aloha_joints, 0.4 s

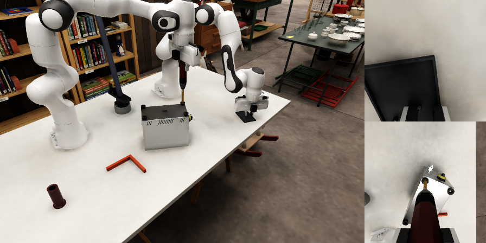R joints 24 6 28 103 -3 72 -25, 435 96 394, 0 0 -100, 98 -21 0, 34. L joints -23 35 8 122 -12 24 -43, 607 495 22, 0 0 -100, 61 79 0, 17. Camera 1175 -676 847, -57 58 -58, 72 70 0
[-0.409, 0.609, 0.146, 2.128, -0.206, 0.417, -0.752, 0.21, 0.418, 0.105, 0.488, 1.791, -0.052, 1.258, -0.440, 0.42]

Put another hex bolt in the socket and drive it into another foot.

[-0.409, 0.609, 0.146, 2.128, -0.206, 0.417, -0.752, 0.21, 0.416, 0.101, 0.487, 1.810, -0.047, 1.235, -0.441, 0.30]
